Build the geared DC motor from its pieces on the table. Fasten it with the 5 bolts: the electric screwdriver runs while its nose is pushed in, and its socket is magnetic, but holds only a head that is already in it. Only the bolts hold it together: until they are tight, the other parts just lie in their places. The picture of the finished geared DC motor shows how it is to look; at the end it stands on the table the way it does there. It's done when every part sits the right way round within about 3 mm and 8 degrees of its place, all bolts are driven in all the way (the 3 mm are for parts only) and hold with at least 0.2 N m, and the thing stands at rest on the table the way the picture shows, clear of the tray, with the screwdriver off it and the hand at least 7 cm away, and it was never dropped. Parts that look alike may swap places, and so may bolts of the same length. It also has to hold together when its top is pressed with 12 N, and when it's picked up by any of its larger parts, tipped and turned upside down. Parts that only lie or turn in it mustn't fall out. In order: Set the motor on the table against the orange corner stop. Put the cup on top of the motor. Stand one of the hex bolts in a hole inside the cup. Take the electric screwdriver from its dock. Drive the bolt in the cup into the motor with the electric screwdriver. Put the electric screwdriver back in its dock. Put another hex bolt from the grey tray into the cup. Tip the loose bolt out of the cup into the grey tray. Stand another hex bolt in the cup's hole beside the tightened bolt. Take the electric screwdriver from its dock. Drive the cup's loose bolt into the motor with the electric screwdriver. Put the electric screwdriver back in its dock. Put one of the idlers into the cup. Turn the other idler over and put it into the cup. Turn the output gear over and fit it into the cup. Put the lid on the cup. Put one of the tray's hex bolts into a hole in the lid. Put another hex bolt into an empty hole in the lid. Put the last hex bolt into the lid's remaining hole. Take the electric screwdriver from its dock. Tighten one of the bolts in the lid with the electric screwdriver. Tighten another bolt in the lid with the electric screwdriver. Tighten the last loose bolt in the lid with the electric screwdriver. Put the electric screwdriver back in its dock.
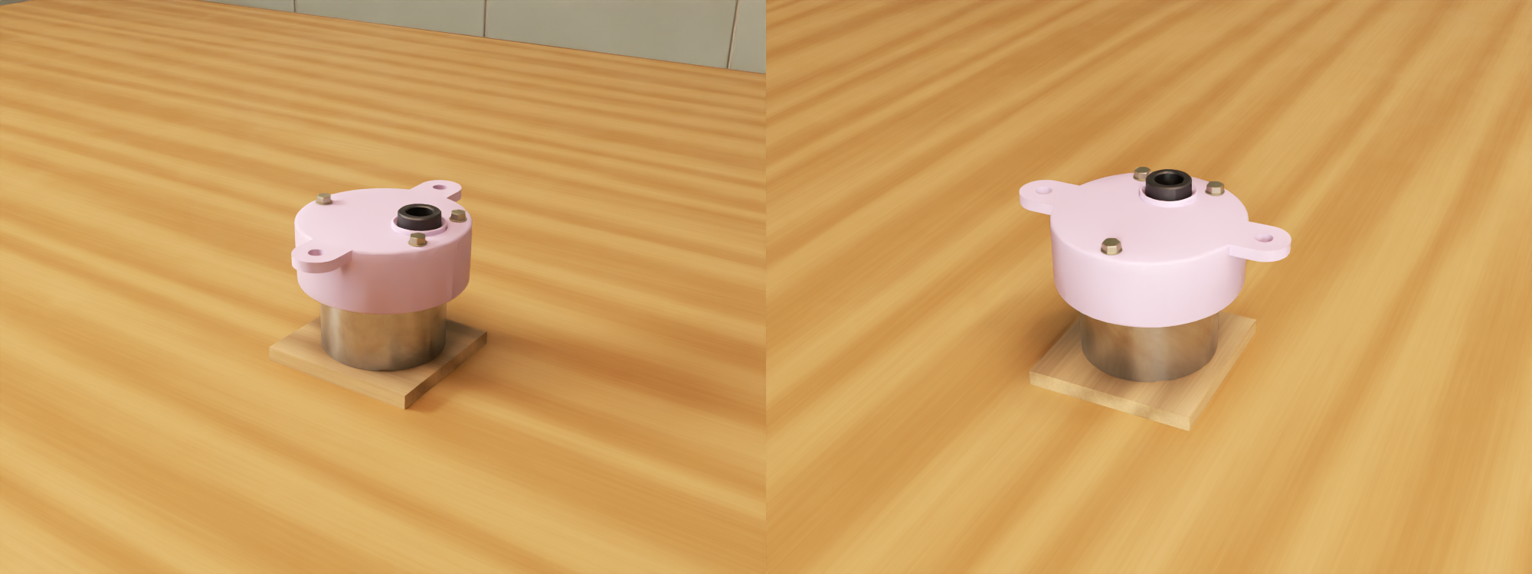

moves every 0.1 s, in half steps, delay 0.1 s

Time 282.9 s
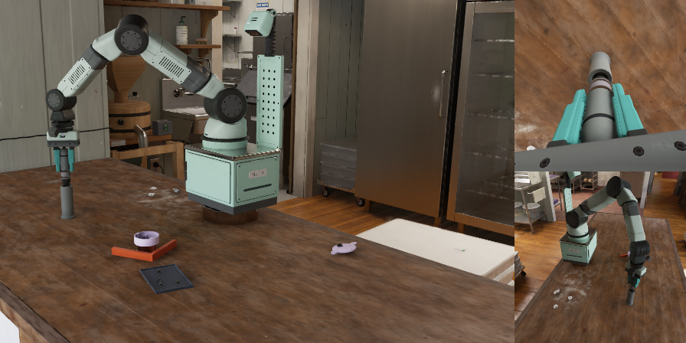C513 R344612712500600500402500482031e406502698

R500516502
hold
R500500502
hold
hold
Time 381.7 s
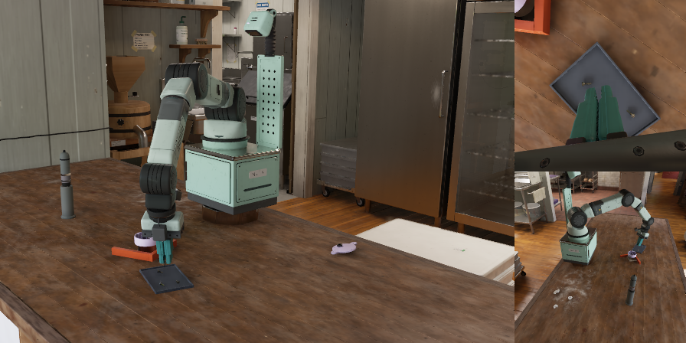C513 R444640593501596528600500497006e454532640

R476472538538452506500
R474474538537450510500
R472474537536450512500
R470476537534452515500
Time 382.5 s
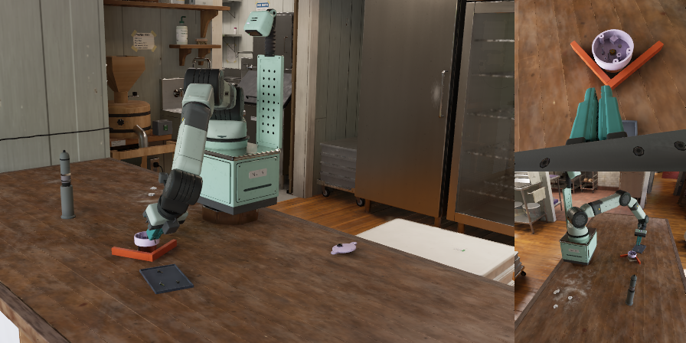C513 R433629609453568556577500564006e465535637

R469482530523452527500
R472484529521452529500
R474492525518454530500
R478504520515458528500
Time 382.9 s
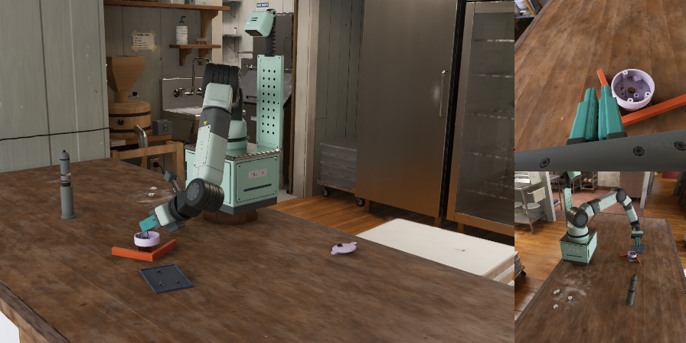C513 R427626615427550547554501584006e477533637

R483514513510466522500
R493516505505478515500
R498516500502486511500
R500512500501494504500
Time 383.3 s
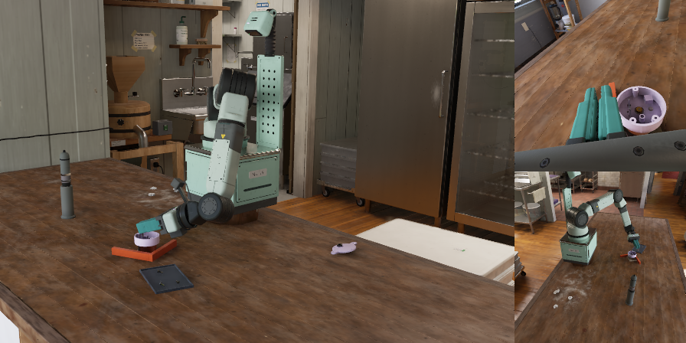C513 R424628617410533529531500595006e487536637

hold
R500502500
R500502500
hold
hold
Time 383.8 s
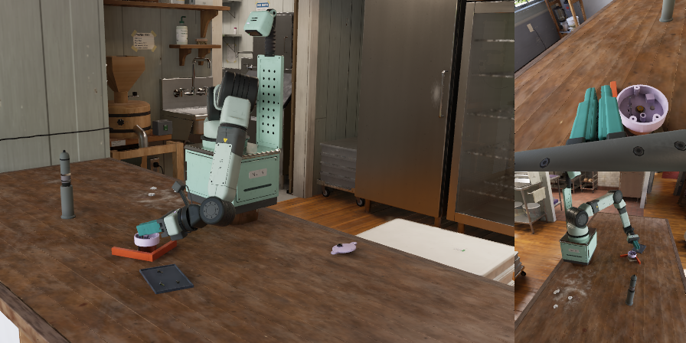C513 R424629617409532528529500596006e488538637

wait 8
R502500502
R503500507
R506498520
R510496539
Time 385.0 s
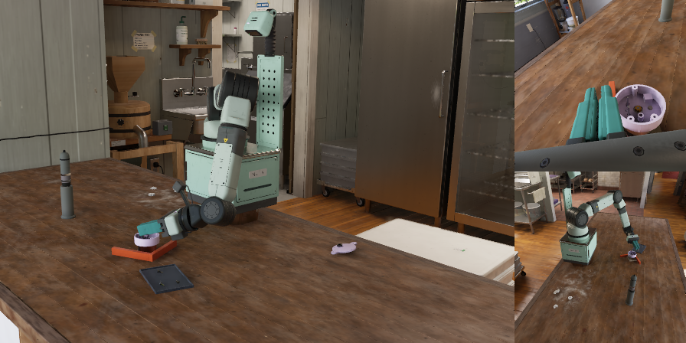C513 R424629618409532528530500596006e488538637

R514498552
R514506550
R511514537
R506520520
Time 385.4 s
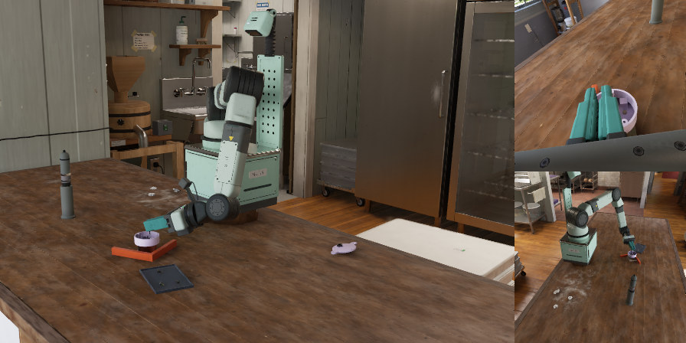C513 R427630628409532528529501596006e492535638

R501518504
R500512500
hold
hold
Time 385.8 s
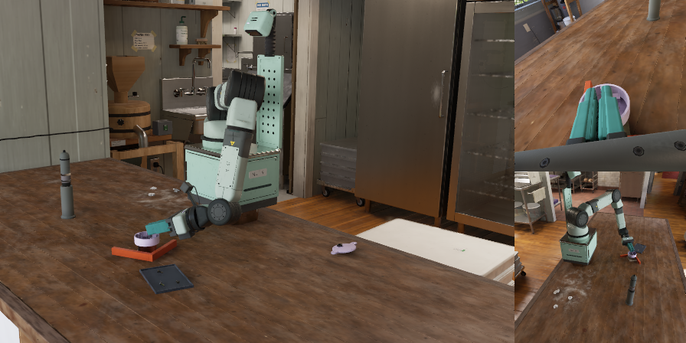C513 R427633630409531528529500596006e492538638

R500500498
hold
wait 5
R500500502
R500500502502500498500
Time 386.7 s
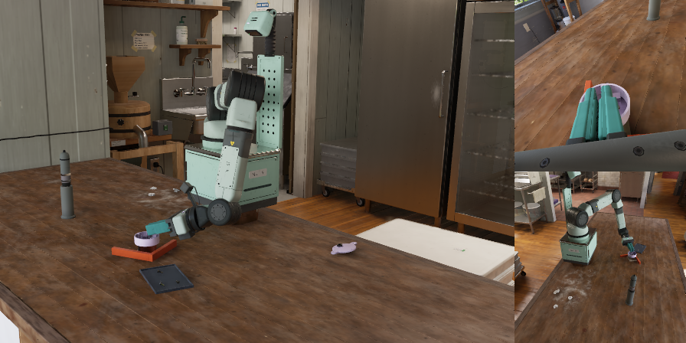C513 R427633629409532528530500596006e492538638

hold
hold
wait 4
R500504500
R500508500
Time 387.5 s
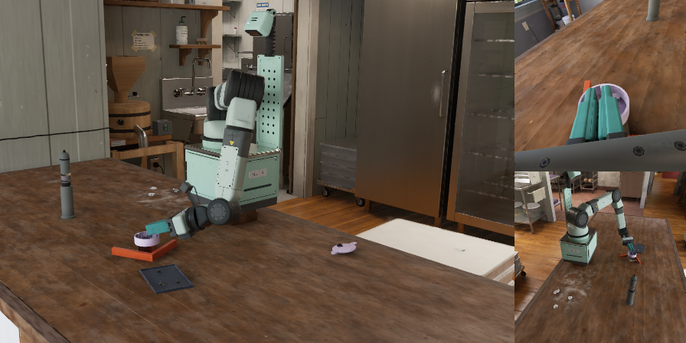C513 R427633630410532528530499596006e492537638

R500508500
hold
hold
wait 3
R500502500500500500505
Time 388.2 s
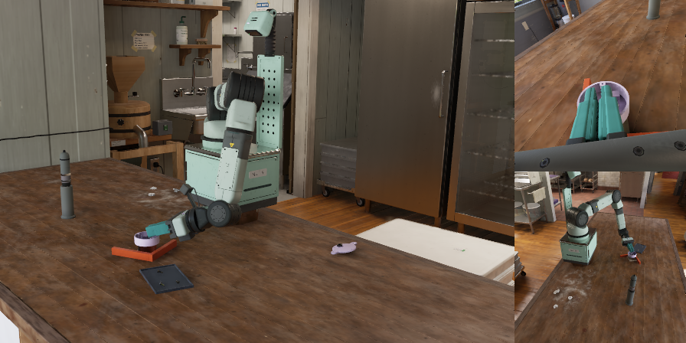C513 R427634629410532528530499596006e492539638

hold
hold
hold
hold
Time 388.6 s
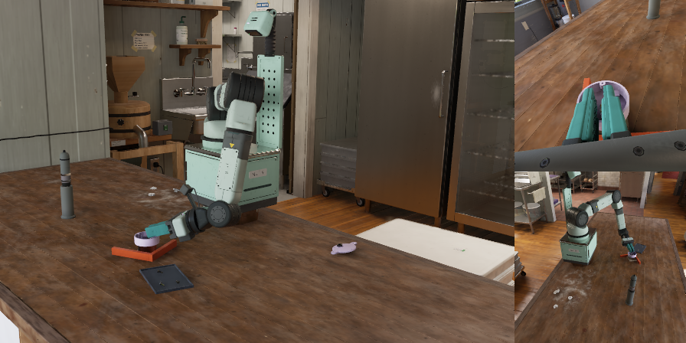C513 R427635629410532528530499596011e492539637

R500496500
R498494500
R498486498
R497478493
R494478478
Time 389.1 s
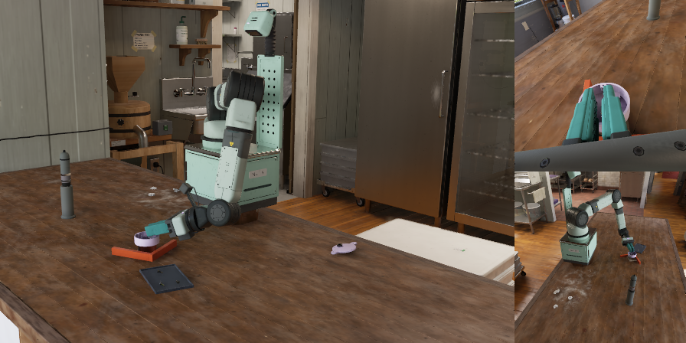C513 R427633629410532528530499596011e492537638

R489484465500500502500
R488492459
R490498461
R490500467
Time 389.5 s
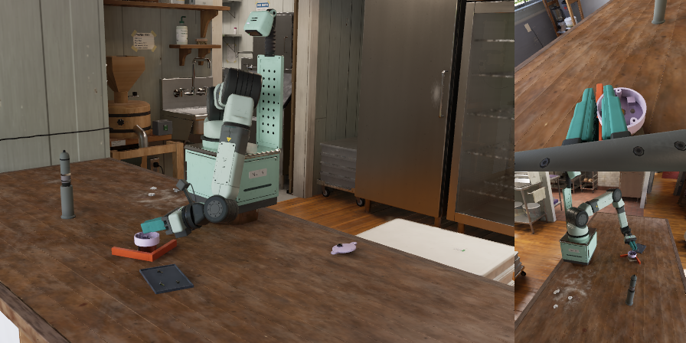C513 R425630623409531528530500596011e490537638

R495500476
R497498485
hold
R498500498
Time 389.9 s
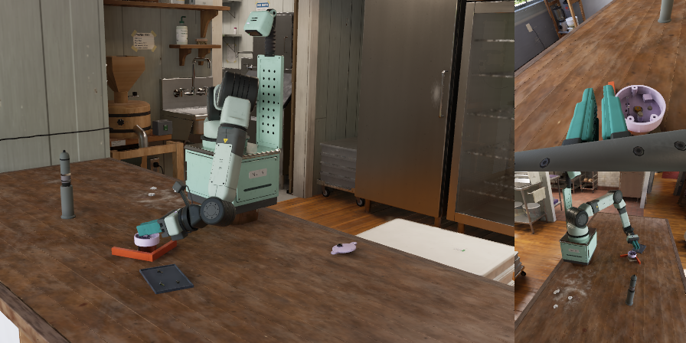C513 R424629618409531528530500595011e488538637

hold
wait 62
R500498498
R500494498
R500482502498502500540
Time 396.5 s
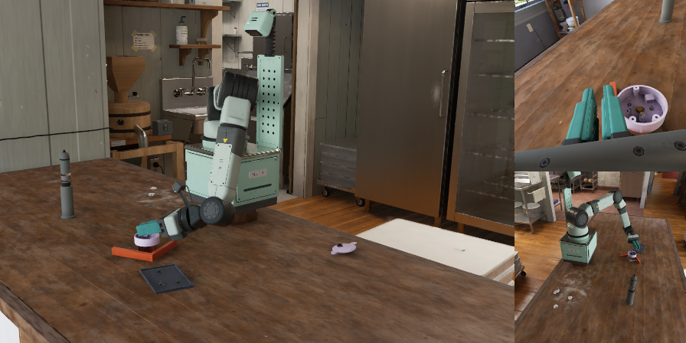C513 R424629617409531528529500596011e488539637

R494462509499506496540
R486448520498510491540
R470442539495516485536
R456444556490520478500
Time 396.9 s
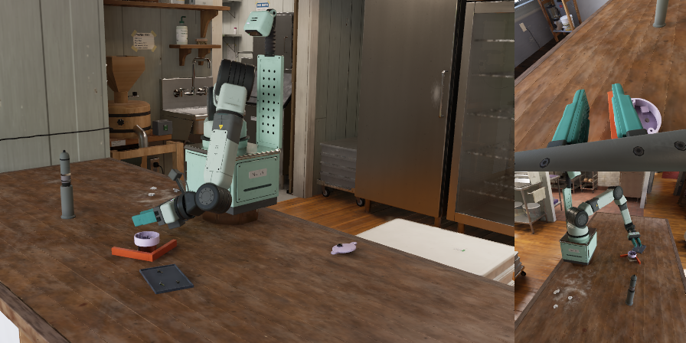C513 R422621620412536532534500594038e486531639

R450452565487522473500
R449460569486524471500
R451464572484524470500
R451466572482522468500
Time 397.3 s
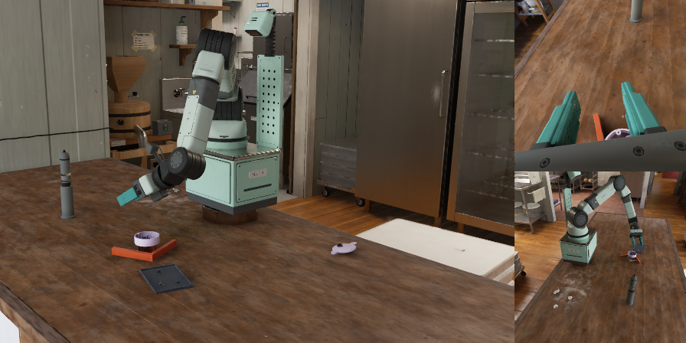C513 R411611634427555541549500587052e473511646

R451470570480522467500
R447470569476522467500
R448472567474520466500
R446472565474520468500
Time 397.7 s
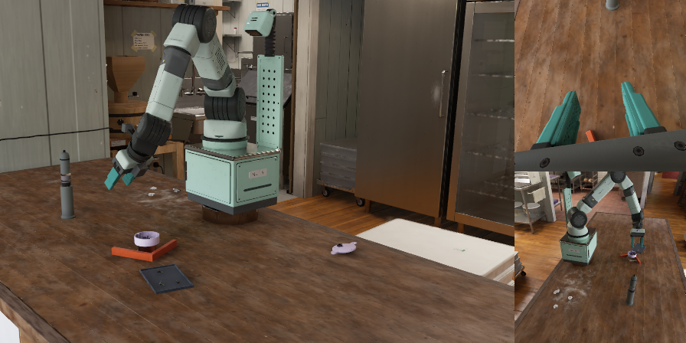C513 R402606647446574541561500580052e457494661

R444474562474522468500
R445476558471522470500
R444474556471522472500
R442472555471522474500
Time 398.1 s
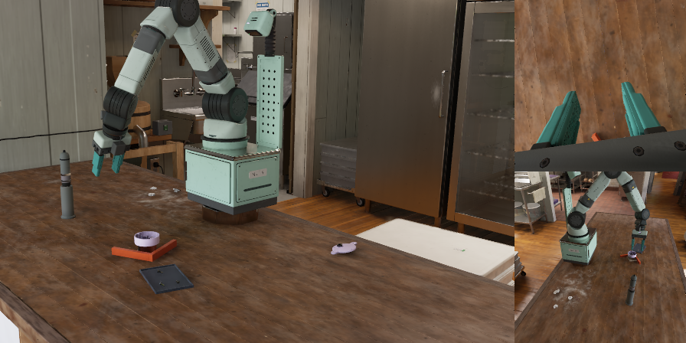C513 R389599662473592528573500568052e442483680

R439470559470522478500
R441472559473522480500
R438470563475522483500
R436470564477522485500
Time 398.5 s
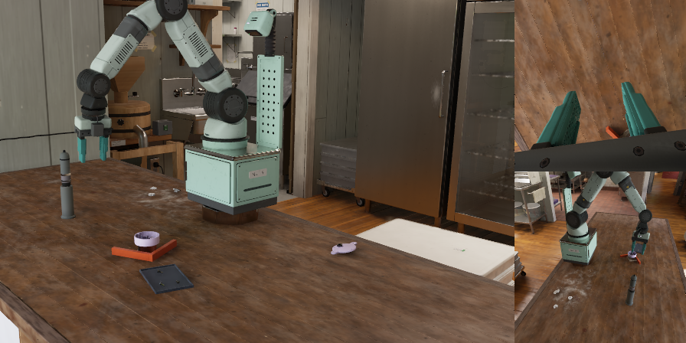C513 R377593674492599512583500555052e432480699

R433470568482522488500
R431472570487522493500
R430476571495524497500
R430480573498524500500
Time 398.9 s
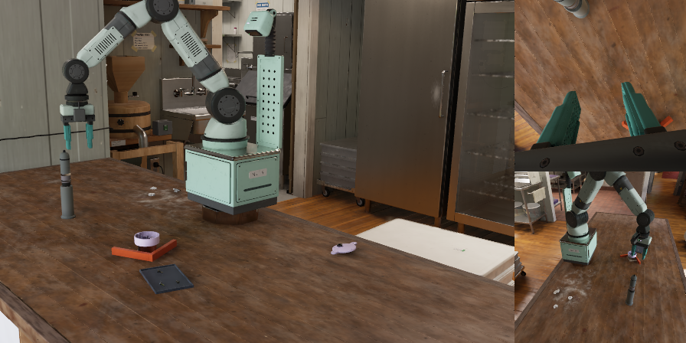C513 R363587688499600500591501541052e425480711

R432484574500522500500
R439492571500520500500
R446506565500520500500
R459518551500516500500
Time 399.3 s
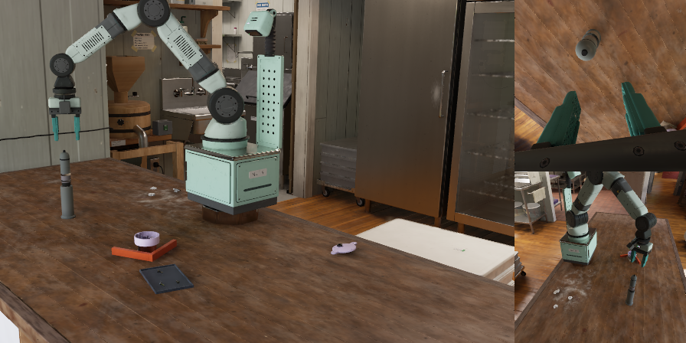C513 R349584704500600499597500526052e419484717

R478526530502510500500
R489526514502506500500
R498518502
R498508500
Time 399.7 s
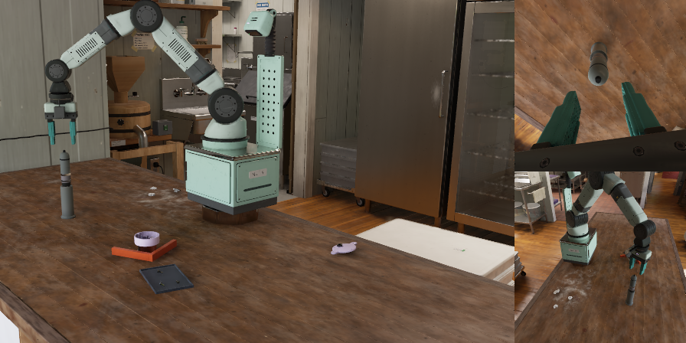C513 R345589709500600500598500519052e414488719

hold
R500500500
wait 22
R500502502
R499506504
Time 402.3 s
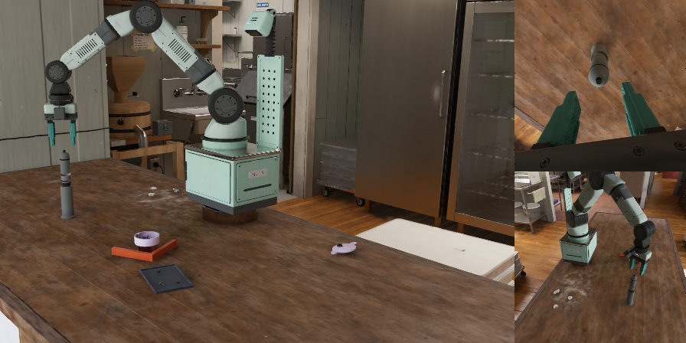C513 R345590709500600500598500519052e413488719

R498518510
R496534518
R499556516
R500572508
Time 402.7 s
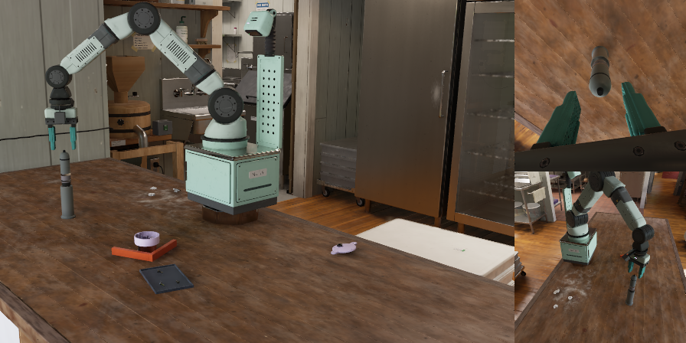C513 R344595712500600500598500519052e411490720

R502578500
R500570500
R500556500
R500542500
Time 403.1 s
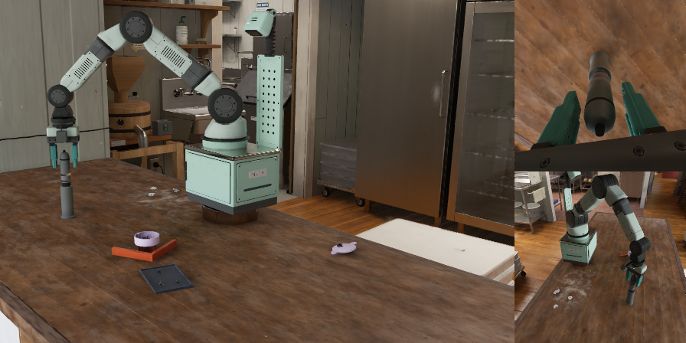C513 R344610712500600500598500519052e405496720

R500526500
R500512500
hold
hold
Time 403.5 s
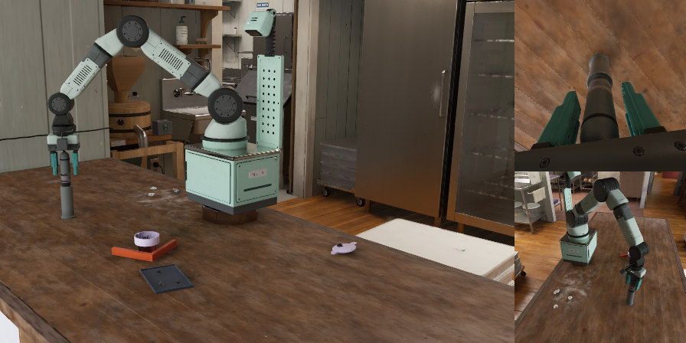C513 R344615712500600500598500519052e402500720

R500500500500500502460
R500500500500500502460
R500500500500500500460
R498500500500500500460
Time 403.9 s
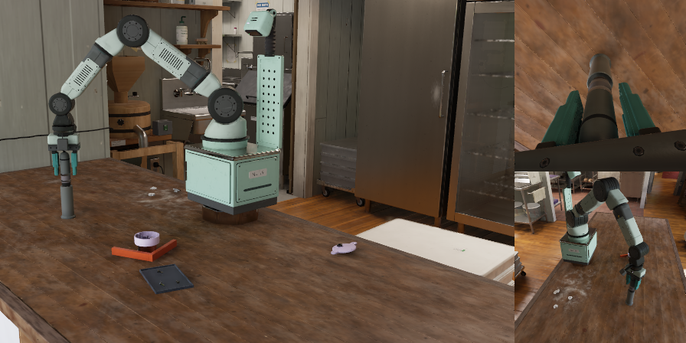C513 R344615712499600500598501519039e403499720

R500500500500500500468
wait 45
R500496500
R500490500
R500468500
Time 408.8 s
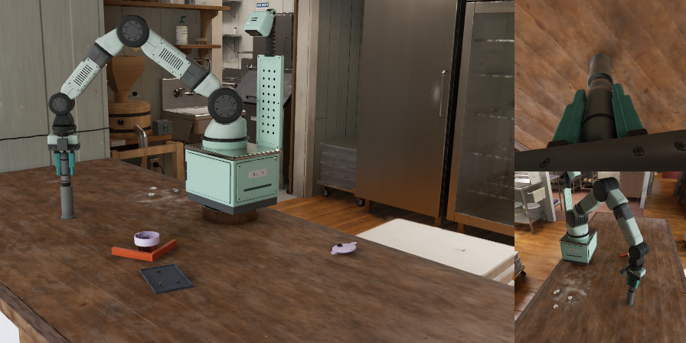C513 R344615712499600500598501519031e403499720

R500444500
R498418500
R500404502e539458500
R500394502
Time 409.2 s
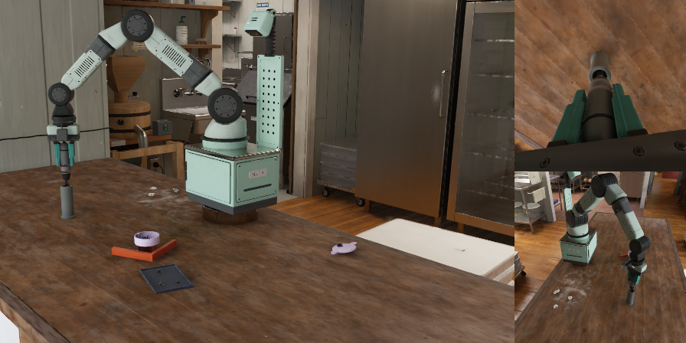C513 R344605712499600500598501519031e407494720

R502400498500498498500
R519416477500492500500
R541440451500484500500
R559462432500480500500
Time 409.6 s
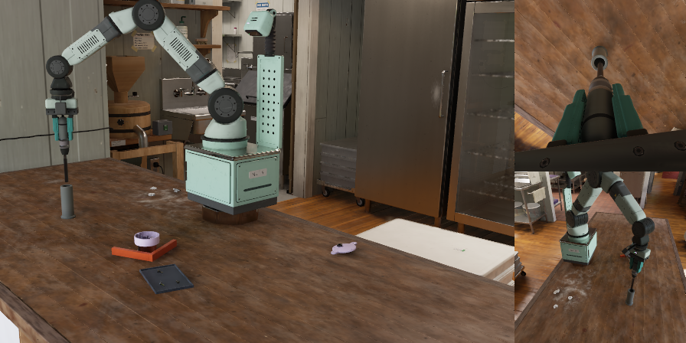C513 R346584711499600500598500521031e416486720

R566476428500478500500
R570490427500478500500
R572498427500478500500
R572502429500480500500
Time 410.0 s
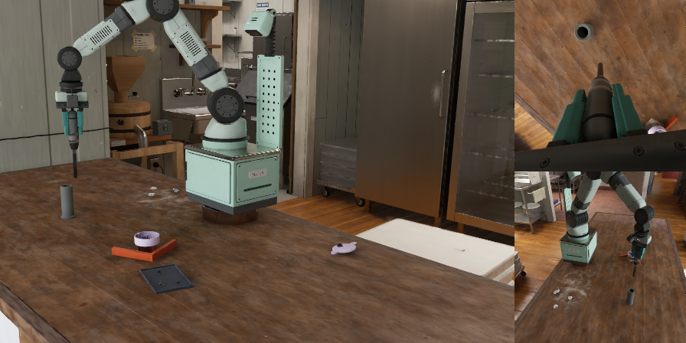C513 R357579698499600500594501534031e427479716

R576504428498480498500
R575504432498480498500
R573504433500478500500
R573506433500478500500
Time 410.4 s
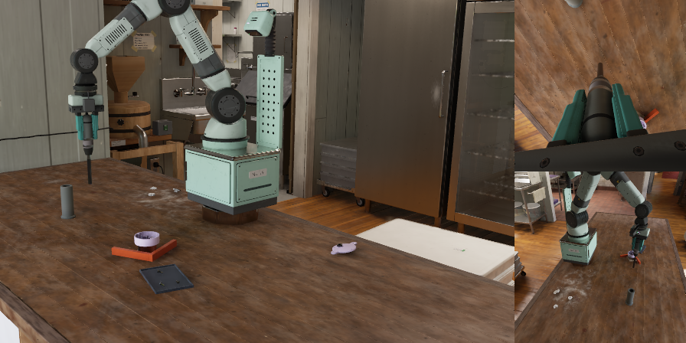C513 R372580683500600500588500548031e434475712

R573506433500478500500
R573508433500480500500
R575510434500480500500
R574510436500480500500
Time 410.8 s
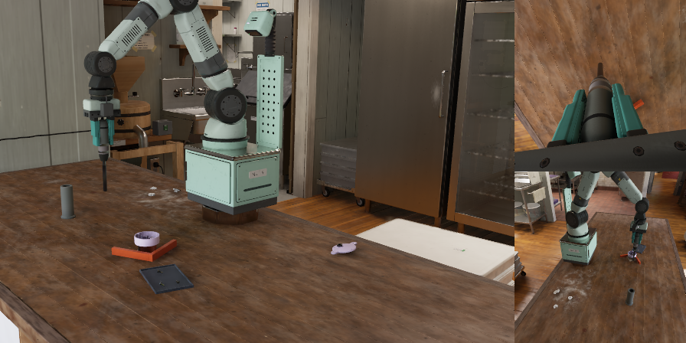C513 R388581669499600500579501562031e440473708

R574510436500478500500
R573512433498478500500
R569514434498480498500
R569518432500480498500
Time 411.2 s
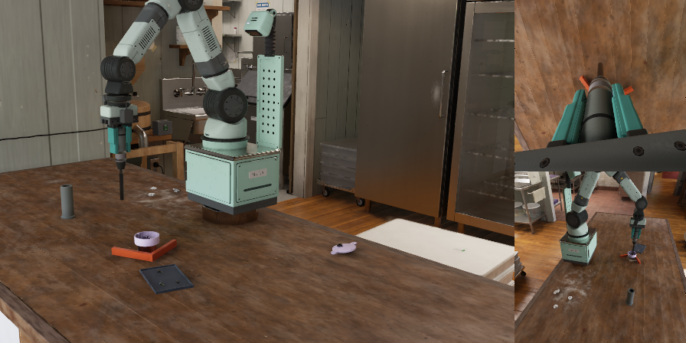C513 R405584653499600500567501574031e443473703

R569520430500478500500
R567526430500478500500
R562532435498480500500
R552538445500482500500
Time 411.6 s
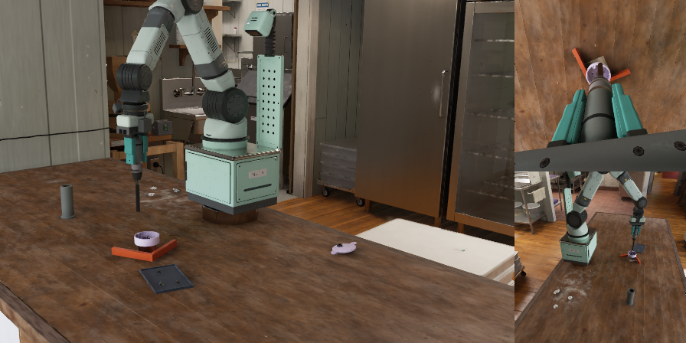C513 R420589638499600500555501584031e444476694

R539540457500486500500
R522538474498490500500
R510534490498494500500
R502522498
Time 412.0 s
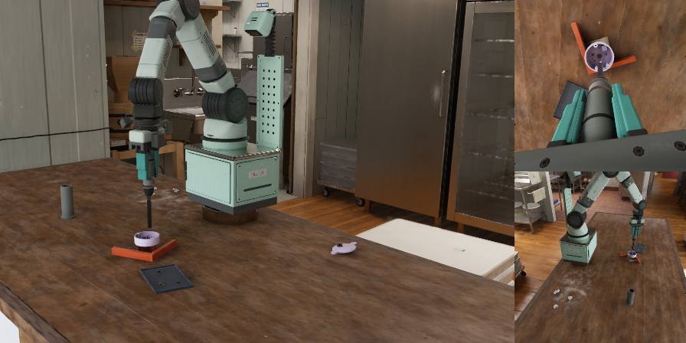C513 R428597629499600500546501589031e442481685

R502512500
hold
hold
hold
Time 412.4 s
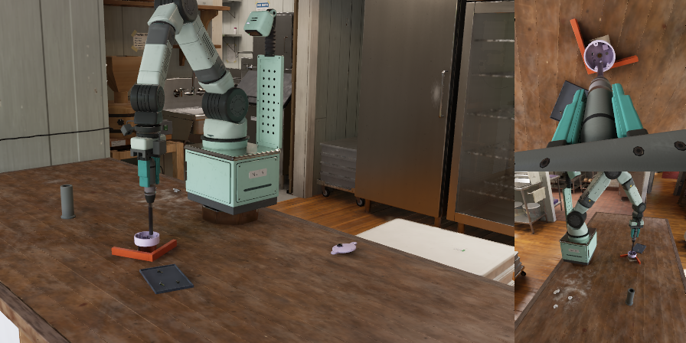C513 R429601629500600499545501589031e441482683

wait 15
R500500500
R500504500502500500500
R502510500
R502508498502500500500
R502504498
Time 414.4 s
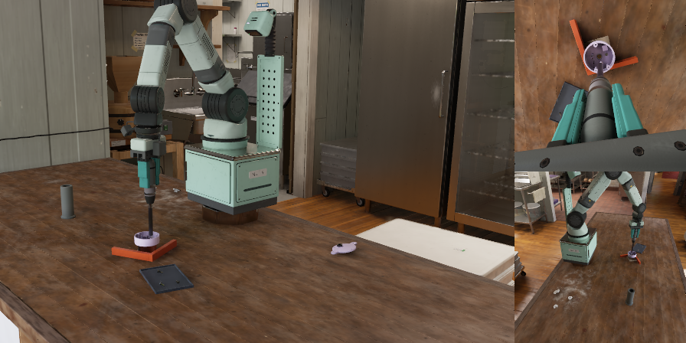C513 R429602629499600500545501589031e441483682

R502500500
hold
hold
hold
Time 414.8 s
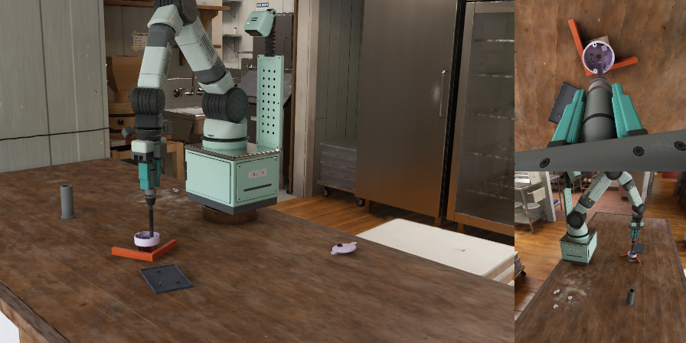C513 R429603629499600500545500589031e441483682

R500500500
R500504500
R500506500
R500508500
R500508500
hold
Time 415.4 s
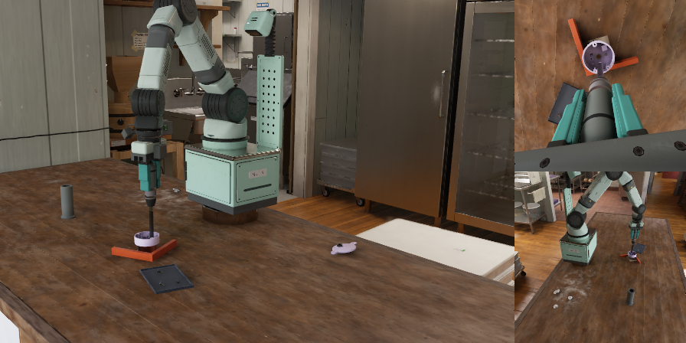C513 R429604629499600500545500589031e441484681

hold
hold
hold
R500506500
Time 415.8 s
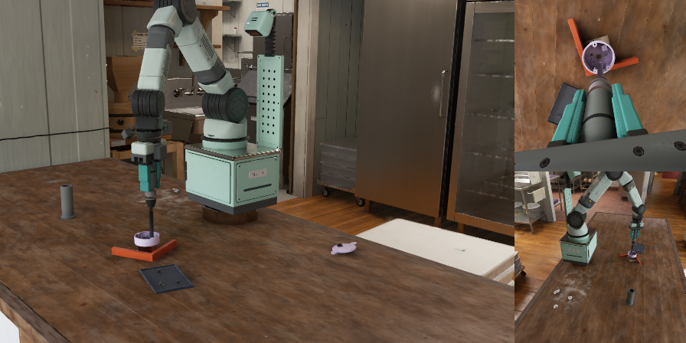C513 R429604629499600500545500589031e441484681

hold
hold
hold
R500506502
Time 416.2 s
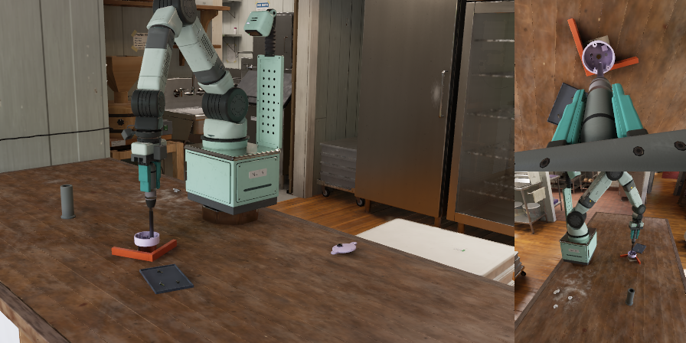C513 R429604629499600500545500589031e441484681

hold
hold
R500506500
hold
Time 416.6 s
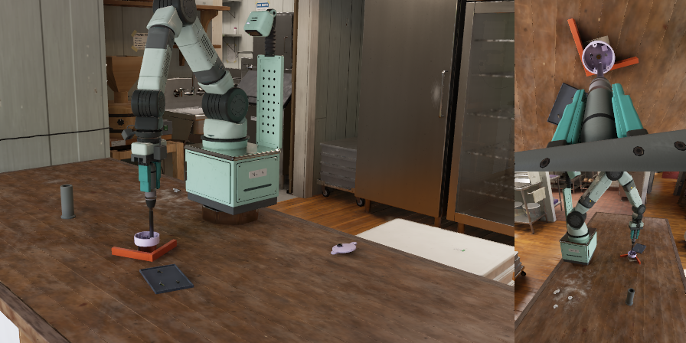C513 R429604629499600500545500589031e441484681

hold
hold
hold
hold
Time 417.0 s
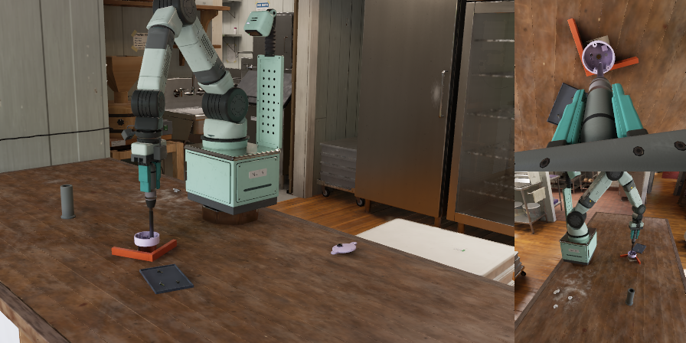C513 R429605629499600500545500589031e441484681

hold
hold
hold
Re483506503
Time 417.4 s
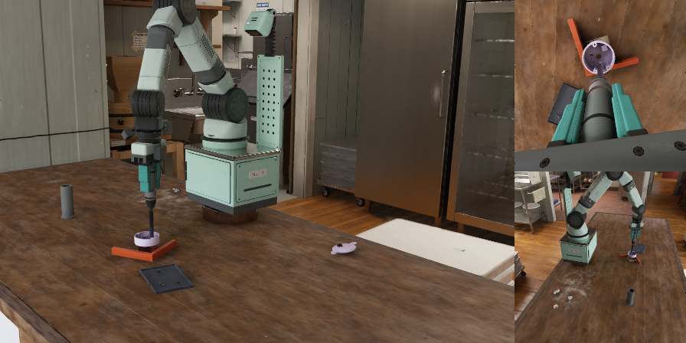C513 R429605629499600500545500589031e441484681

hold
hold
R500504500
R500502500
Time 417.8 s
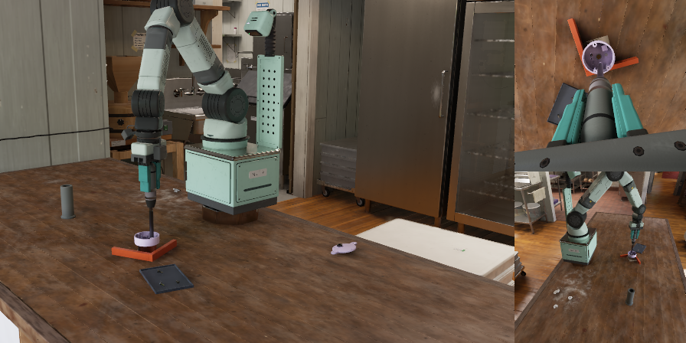C513 R429604629499600500545500589031e439484681

R500496500
R502488502
R500480502
R498470500
